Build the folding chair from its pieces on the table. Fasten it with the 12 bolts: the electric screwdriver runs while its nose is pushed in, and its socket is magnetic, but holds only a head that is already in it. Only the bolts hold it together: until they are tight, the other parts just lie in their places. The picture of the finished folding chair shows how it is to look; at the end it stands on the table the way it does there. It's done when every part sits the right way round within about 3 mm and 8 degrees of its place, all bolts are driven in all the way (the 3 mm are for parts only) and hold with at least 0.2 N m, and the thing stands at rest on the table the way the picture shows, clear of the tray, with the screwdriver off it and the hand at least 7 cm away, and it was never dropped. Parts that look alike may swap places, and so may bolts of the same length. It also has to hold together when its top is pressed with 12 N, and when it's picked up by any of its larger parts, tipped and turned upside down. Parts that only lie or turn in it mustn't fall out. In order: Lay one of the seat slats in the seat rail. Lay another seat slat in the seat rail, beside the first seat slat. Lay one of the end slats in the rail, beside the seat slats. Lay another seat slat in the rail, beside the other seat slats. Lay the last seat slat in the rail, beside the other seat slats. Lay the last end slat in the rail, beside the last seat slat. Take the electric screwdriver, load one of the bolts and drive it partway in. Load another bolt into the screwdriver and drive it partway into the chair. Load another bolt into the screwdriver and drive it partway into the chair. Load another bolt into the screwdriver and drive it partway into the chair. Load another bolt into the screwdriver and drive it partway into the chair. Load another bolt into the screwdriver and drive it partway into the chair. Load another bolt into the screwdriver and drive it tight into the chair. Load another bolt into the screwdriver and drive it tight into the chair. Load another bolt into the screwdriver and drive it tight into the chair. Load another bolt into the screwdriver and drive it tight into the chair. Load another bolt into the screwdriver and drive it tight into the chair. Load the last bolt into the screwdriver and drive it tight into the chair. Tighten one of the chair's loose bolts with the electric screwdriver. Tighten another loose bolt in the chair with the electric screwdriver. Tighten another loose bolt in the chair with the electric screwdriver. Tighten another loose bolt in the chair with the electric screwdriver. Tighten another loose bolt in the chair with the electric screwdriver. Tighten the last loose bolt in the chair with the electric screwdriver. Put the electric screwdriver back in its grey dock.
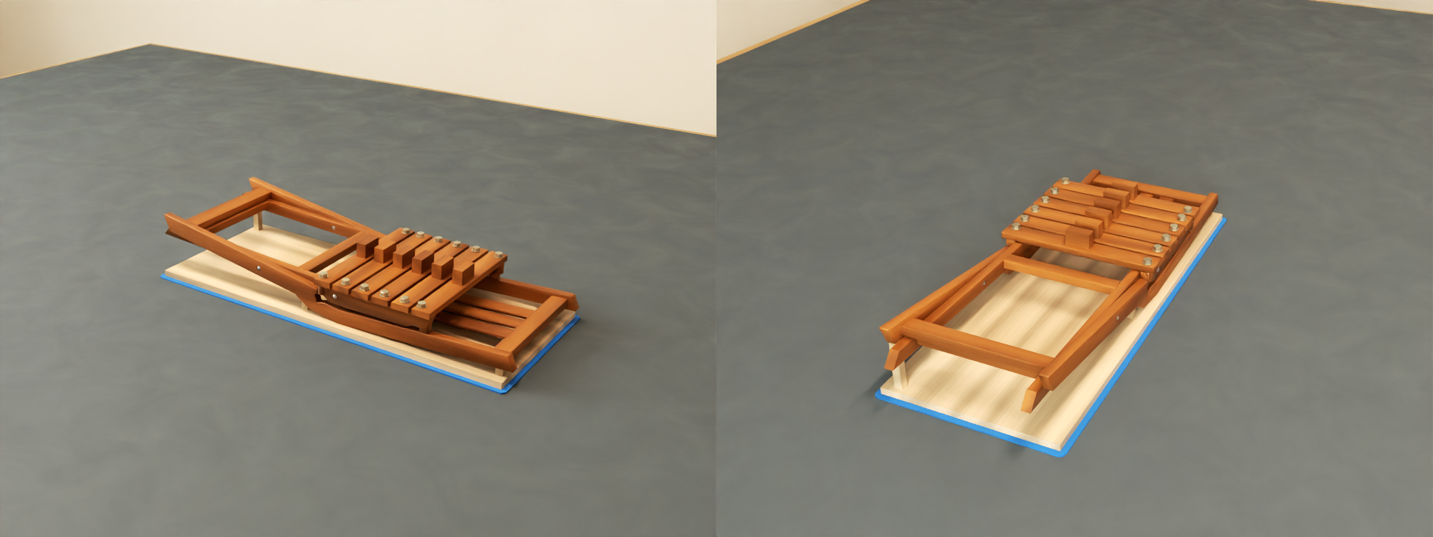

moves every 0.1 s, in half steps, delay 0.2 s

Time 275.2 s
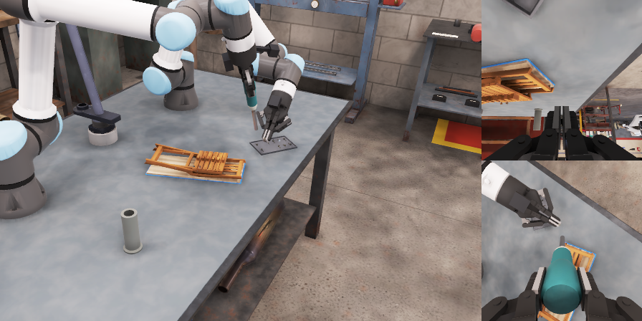C530 R511617546520590539519535408034 L526671574466566433590501456002

R514526516
R504518511
hold
R500502500
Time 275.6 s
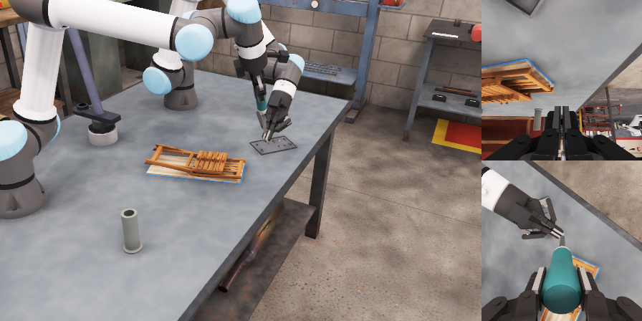C530 R517623551520590539521535409034 L526671574466566433590501456002

hold
R500500500
hold
hold
hold
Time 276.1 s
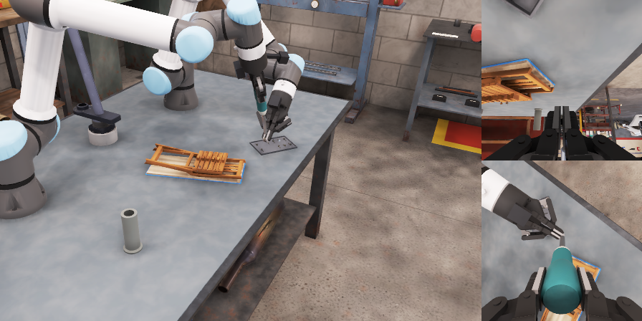C530 R517624552521590539521535409034 L526671574466566433590501456002

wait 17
L501486496
L503470491
L503466489
L502480493
hold
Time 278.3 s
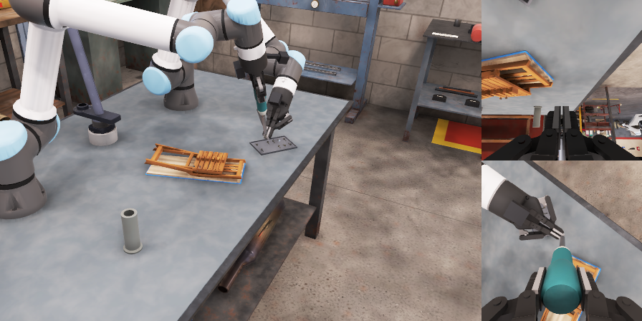C530 R517624552521590539521535409034 L527667573466566433590500456002

hold
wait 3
R500500500501506504500
R500500500504516505500
R500500500504520507500
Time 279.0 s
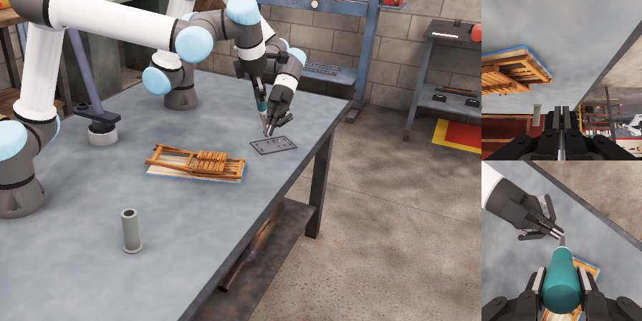C530 R517623552521590539521535409034 L527665572466566433590501456002

R500498500504518507500
R501500502501508504500
R501500502499496498500
R500500500499492496500
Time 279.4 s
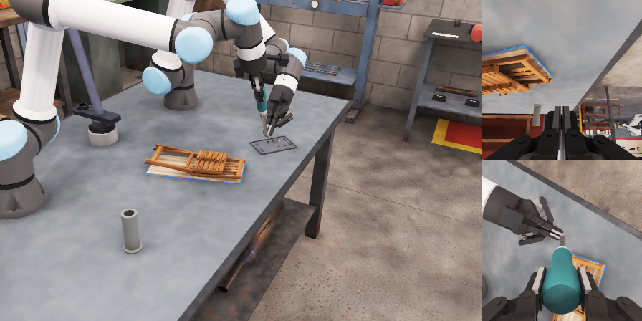C530 R517624552521590539507538408034 L527665572466566433590501456002

hold
hold
hold
hold
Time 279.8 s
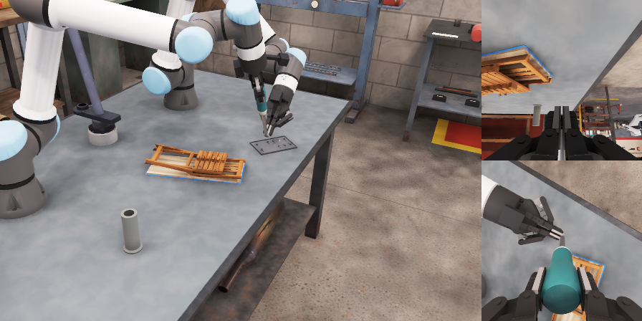C530 R517624552521590539511537408034 L527665572466566433590501456002

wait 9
L500500500500500500503
hold
R500496500 L501498504
R499490496 L503492509
R497480491 L507482521501502496500
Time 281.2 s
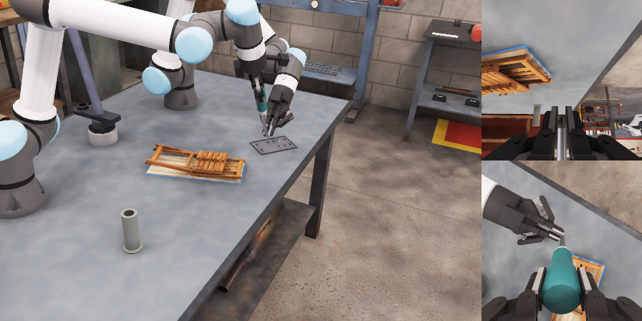C530 R517624552521590539510537408034 L527665572466566433590501456008

R494468487 L513472534499508490500
R482458485497502503500 L516472541499518477500
R468456485491502505500 L514480542497532461500
R454462488487504506500 L511490540496542451500
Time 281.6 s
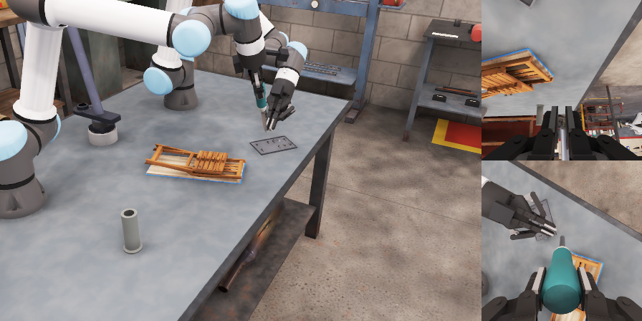C530 R516619550521590539510537408034 L529661578468567434588495452008

R442480492484504510500 L508500535497546448500
R434494497482504510500 L507504534499550446500
R433504501484504510500 L505508534501550447500
R435512501484506510500 L504512532504552450500
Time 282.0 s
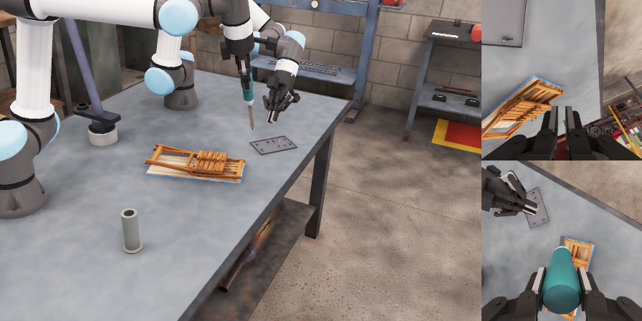C530 R505613548517594529506528404034 L531659586474576441561465429008

R437518500484506510500 L503516528505552452500
R437524500484504510500 L503518527506554454500
R439530501484504510500 L499520528506556456500
R444536504484504510500 L499522528509558457500
